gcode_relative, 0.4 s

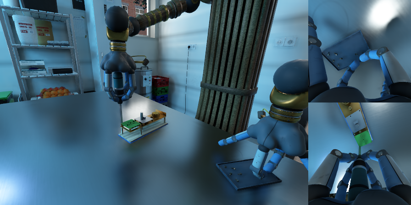R 724 -15 179, 3 -3 -100, 87 49 1, 21, tips 0 -20 174, 21 -1 173, 1 20 175, -20 -1 174. L 485 450 19, 0 0 -100, -99 13 0, 8, tips 0 14 163, 146 0 158, 0 -14 163, -146 0 158. Base. Camera 945 519 345, -57 -76 -32, -80 60 1

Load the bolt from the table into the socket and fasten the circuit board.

T1 G91 G1 X0.0 Y0.0 Z0.0 A0.0 B0.0 C0.0 S5.7
T2 G91 G1 X0.0 Y0.0 Z0.0 A0.0 B0.0 C0.0 S8.3
